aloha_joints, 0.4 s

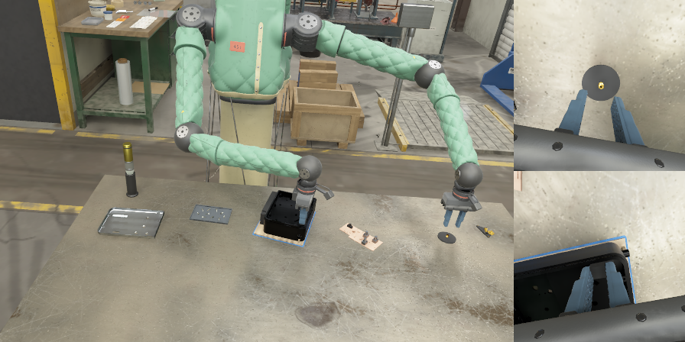R joints 52 -2 -68 74 -133 96 -10, 740 262 85, 0 2 -100, 97 -26 0, 19. L joints 54 75 -77 72 87 -66 -3, 682 819 68, 1 0 -100, 0 -100 0, 34. Torso joints 797. Base. Camera 2036 101 1041, -86 -1 -51, -4 100 5
[0.947, 1.301, -1.351, 1.263, 1.527, -1.144, -0.044, 0.30, 0.900, -0.034, -1.193, 1.290, -2.328, 1.676, -0.167, 0.17, 0.797, 0.000, 0.000, 0.000]

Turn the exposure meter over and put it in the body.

[0.948, 1.299, -1.351, 1.260, 1.527, -1.146, -0.046, 0.30, 0.896, -0.037, -1.200, 1.264, -2.331, 1.665, -0.173, 0.00, 0.796, 0.000, 0.000, 0.000]
